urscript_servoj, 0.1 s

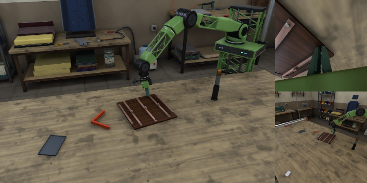R joints 13 70 60 9 59 -148, 1048 -190 9, -13 16 -98, -76 -64 -1, 6. Torso joints 700. Base. Camera 2155 711 874, -64 -58 -50, -67 74 -1
servoj([0.2211, 1.2247, 1.0544, 0.1528, 1.0239, -2.5848])
rq_move(240)
set_torso([0.700])
set_base([0.000, 0.000, 0.0000])

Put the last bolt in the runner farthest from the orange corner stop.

servoj([0.2331, 1.2057, 1.1115, 0.2143, 0.9438, -2.3204])
rq_move(255)
